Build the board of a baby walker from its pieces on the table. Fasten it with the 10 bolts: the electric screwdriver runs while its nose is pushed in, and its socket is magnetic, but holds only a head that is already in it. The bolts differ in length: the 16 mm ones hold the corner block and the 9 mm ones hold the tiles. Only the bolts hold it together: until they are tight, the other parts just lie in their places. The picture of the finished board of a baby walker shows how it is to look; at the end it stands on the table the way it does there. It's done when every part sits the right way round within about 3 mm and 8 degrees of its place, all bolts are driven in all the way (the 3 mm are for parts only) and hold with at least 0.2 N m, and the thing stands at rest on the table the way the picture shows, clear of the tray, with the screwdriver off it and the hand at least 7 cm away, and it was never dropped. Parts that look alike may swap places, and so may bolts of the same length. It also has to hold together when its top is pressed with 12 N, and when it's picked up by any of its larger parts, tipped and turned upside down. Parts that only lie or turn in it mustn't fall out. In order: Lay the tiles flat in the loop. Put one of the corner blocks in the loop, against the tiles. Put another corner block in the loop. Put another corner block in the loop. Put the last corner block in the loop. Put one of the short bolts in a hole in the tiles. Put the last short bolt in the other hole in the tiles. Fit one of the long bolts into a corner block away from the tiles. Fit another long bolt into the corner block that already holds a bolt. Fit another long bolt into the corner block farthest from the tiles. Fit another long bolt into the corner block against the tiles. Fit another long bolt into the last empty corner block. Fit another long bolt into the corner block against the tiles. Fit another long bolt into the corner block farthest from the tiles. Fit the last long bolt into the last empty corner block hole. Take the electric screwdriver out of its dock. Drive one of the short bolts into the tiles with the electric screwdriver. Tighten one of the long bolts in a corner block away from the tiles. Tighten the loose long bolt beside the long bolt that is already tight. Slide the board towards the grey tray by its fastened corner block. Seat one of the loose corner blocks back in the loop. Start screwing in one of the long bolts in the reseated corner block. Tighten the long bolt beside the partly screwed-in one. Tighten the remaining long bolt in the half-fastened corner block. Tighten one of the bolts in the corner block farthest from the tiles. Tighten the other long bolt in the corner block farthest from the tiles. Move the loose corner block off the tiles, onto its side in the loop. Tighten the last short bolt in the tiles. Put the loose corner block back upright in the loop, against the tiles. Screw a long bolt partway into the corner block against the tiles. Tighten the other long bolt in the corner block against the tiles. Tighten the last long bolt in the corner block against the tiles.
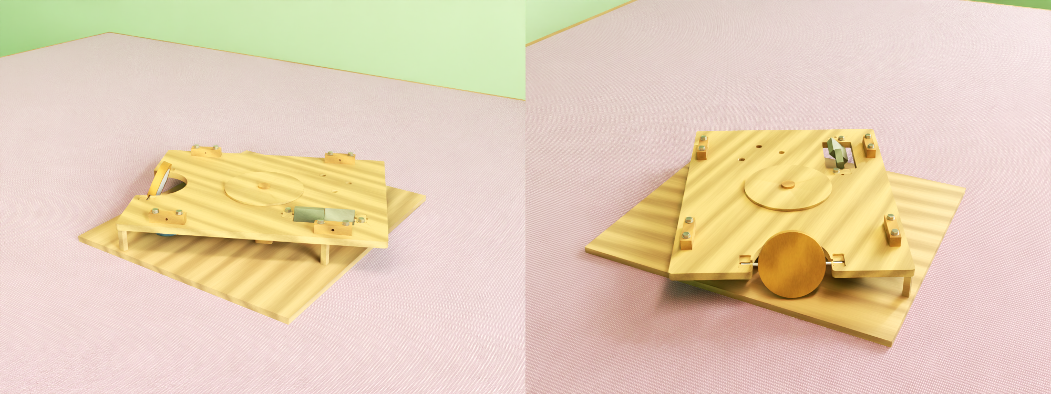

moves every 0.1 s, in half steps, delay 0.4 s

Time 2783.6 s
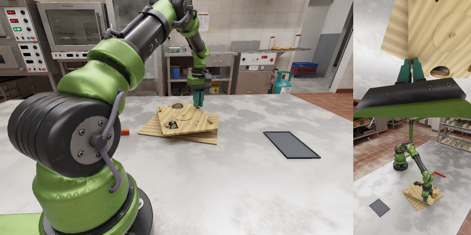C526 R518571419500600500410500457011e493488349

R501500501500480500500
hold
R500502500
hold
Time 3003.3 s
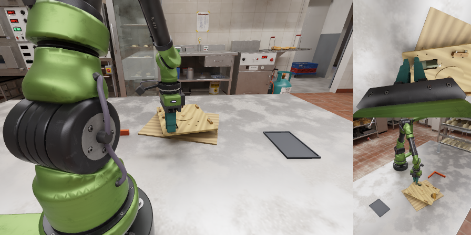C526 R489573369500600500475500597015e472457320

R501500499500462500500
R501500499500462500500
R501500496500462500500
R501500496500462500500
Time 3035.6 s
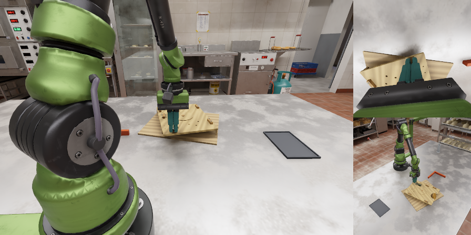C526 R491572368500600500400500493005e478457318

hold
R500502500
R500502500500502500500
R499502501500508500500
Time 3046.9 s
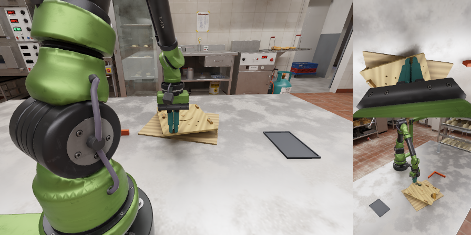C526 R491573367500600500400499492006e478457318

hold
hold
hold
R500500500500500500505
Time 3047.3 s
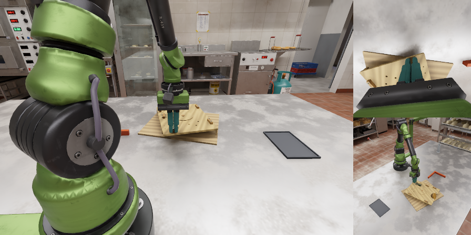C526 R491573367499600500400499492006e478457318

hold
hold
hold
hold
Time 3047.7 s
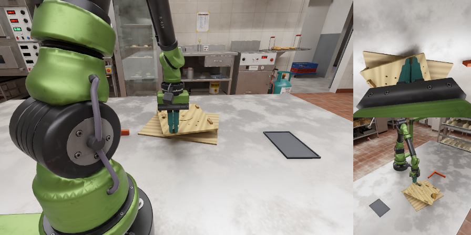C526 R491573367499600500400499492006e478457318

hold
hold
hold
hold
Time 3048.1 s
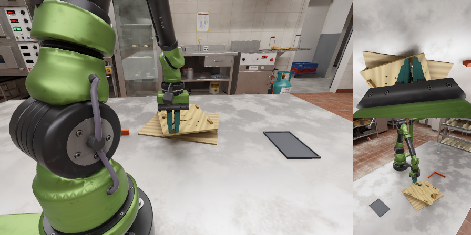C526 R491573367499600500400499492011e478457318

hold
hold
hold
R500498500
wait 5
R500502500
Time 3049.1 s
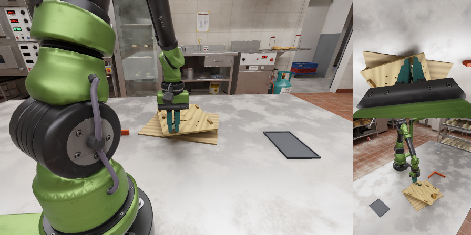C526 R491572367499600500400499492011e478457317

R499502501
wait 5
R500500500500500500497
hold
R500500500500500500506
hold
R500500500500500500506
R500500500500500500506
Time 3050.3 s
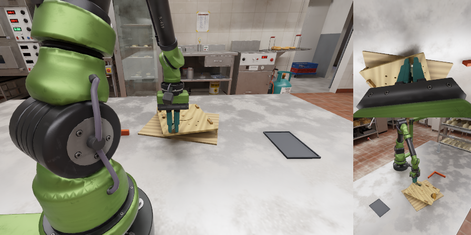C526 R491573368499600500400499492011e478457318

hold
hold
hold
hold
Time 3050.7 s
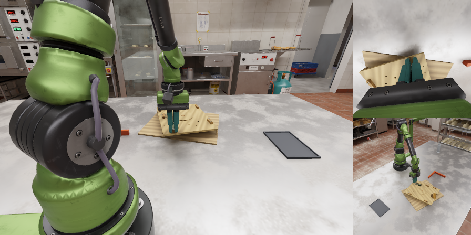C526 R491573368499600500400499492007e478457318

hold
hold
hold
hold
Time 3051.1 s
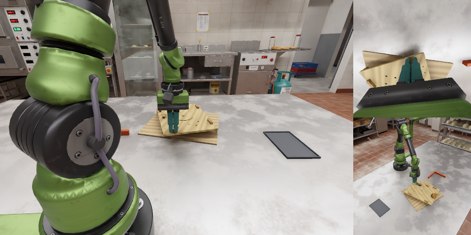C526 R491573368499600500400499492006e478457318

R500500500500500500514
R500500500500500500505
hold
hold
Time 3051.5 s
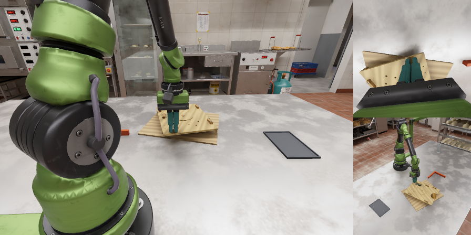C526 R491573368499600500400499492006e478457318

hold
hold
hold
hold
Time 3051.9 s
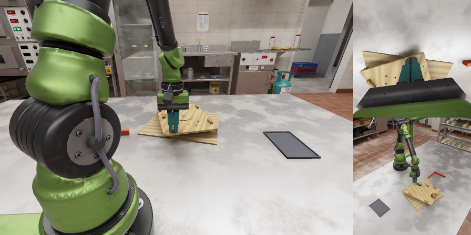C526 R491573368499600500400499492011e478457318

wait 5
R500500497
hold
hold
R500498500
hold
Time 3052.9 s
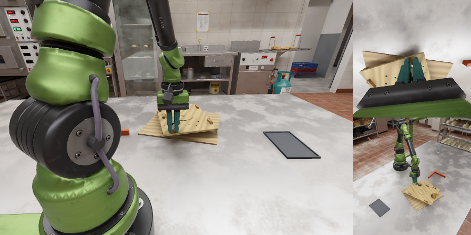C526 R491573368499600500400499492011e478457318

R500500500
hold
hold
hold
hold
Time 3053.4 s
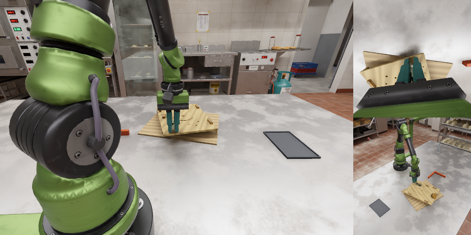C526 R491573367500600500400499492011e478457317

hold
R501500501
hold
hold
hold
R500500500500500500497
hold
hold
R500500500500500500497
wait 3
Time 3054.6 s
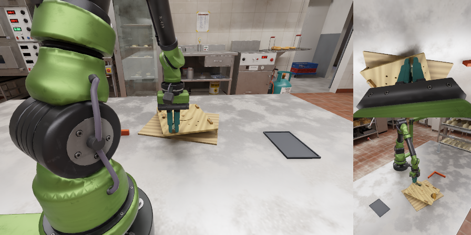C526 R491573367499600500400499492007e478457318

hold
R500500500500500500506
hold
hold
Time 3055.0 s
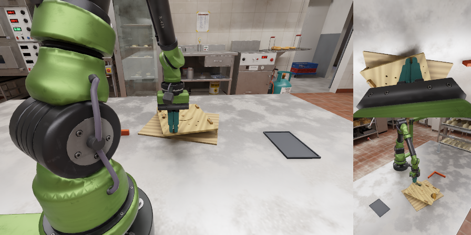C526 R491573367499600500400499492005e478457318

hold
hold
hold
hold
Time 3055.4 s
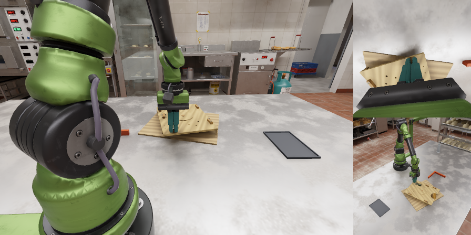C526 R491573367499600500400499492005e478457318

hold
hold
hold
hold
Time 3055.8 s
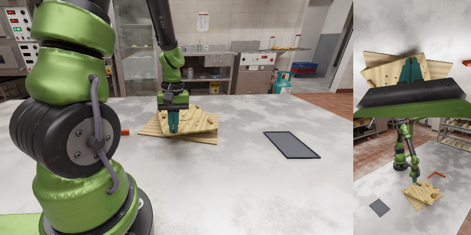C526 R491573367499600500400499492005e478457318

R500502500
hold
R500502500500504500500
R500502500500512500500
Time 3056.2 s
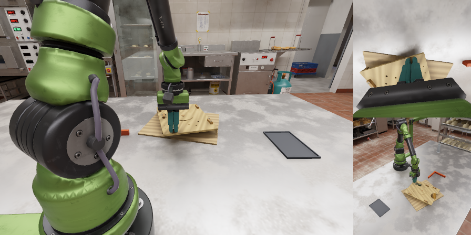C526 R491573367499600500400499492005e478457318

R500502500500520500500
R499502499500526500500
R497502500500530500500
R497502500499532499500
